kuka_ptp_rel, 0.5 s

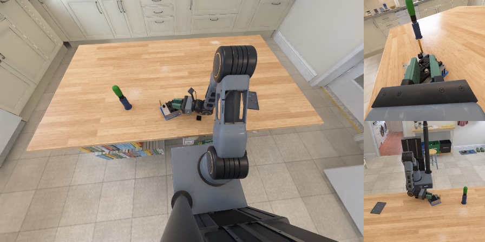R joints 5 41 132 103 83 8, 431 151 72, 32 94 -10, 94 -33 -2, 25. Torso joints 405. Base. Camera 4 159 654, 47 -5 -88, -11 -99 0

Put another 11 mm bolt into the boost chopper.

PTP_REL {A1 0.57, A2 -1.51, A3 0.54, A4 -0.68, A5 -0.14, A6 0.96}
GRIP(29.8)
